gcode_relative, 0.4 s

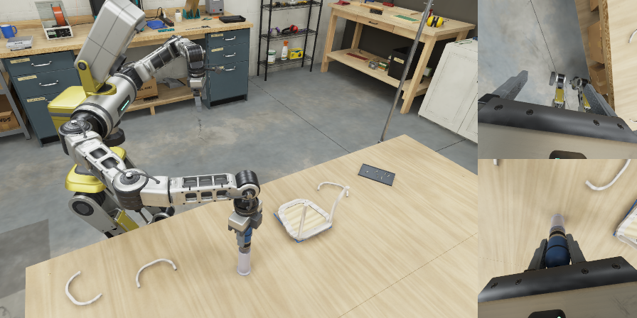R 567 -376 162, 0 -1 -100, 49 87 -1, 35. L 352 214 302, 9 -1 -100, 0 -100 0, 110. Base. Camera 574 -978 907, -4 80 -60, 100 6 2

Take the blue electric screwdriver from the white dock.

T1 G91 G1 X0.9 Y-0.2 Z2.0 A-0.4 B0.1 C0.0 S24.8
